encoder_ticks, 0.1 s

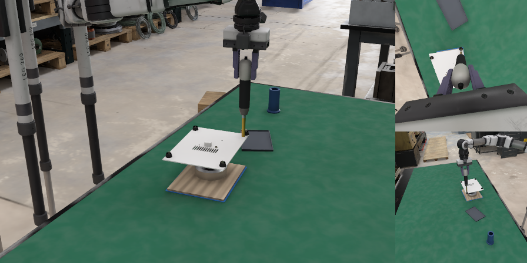R joints 43 100 -87 72 -81 96 -70, 847 -66 278, 0 1 -100, 98 18 0, 34. Torso joints 668. Base. Camera 1331 -1240 670, -43 81 -40, 88 47 -1
2538,3190,1062,2870,1131,3144,1249,34,668,0,0,2048

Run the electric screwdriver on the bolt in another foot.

2536,3192,1059,2871,1126,3142,1252,24,668,0,0,2048
